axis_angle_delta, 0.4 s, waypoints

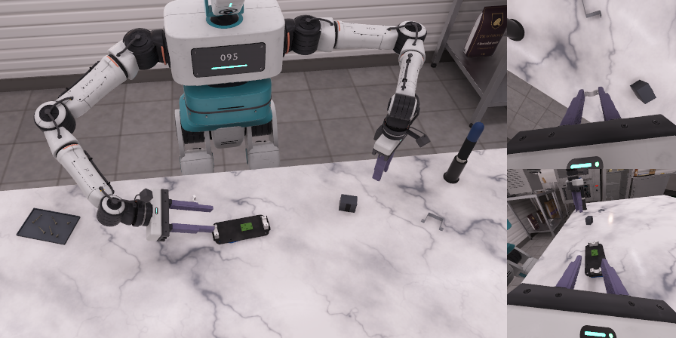R 475 -108 830, -6 90 -42, 97 -5 -23, 48. L 377 423 818, 0 1 -100, 68 -74 0, 34. Base. Camera 1164 -101 1821, -65 11 -76, 16 99 0

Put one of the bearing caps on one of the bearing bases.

right position: -3.0 -1.2 -0.1; rotation: -0.33 0.81 -0.49 42.8
left position: 2.4 -9.1 0.8; rotation: -0.02 0.00 1.00 12.7; gripper: 2.4
base: 0.0 0.0 0.0
